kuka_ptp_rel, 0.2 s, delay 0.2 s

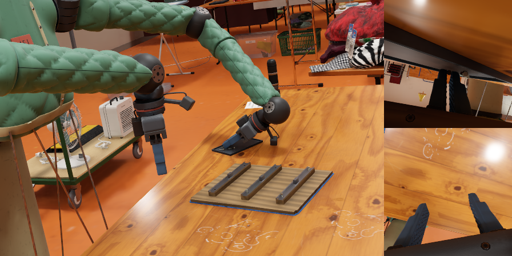R joints 95 54 -112 126 -99 74 43, 600 -211 202, 0 -1 -100, 50 -87 1, 60. L joints 64 58 -101 94 111 -104 38, 514 421 18, -86 -5 -51, 5 -100 0, 6. Torso joints 753. Camera 1190 -1274 635, -41 87 -29, 91 38 -15

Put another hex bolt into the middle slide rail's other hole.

R: PTP_REL {A1 0.01, A2 0.03, A3 0.00, A4 0.07, A5 -0.03, A6 0.01, A7 0.04}
L: PTP_REL {A1 1.35, A2 1.98, A3 1.30, A4 3.46, A5 -0.62, A6 0.56, A7 1.41}
L: GRIP(0.0)
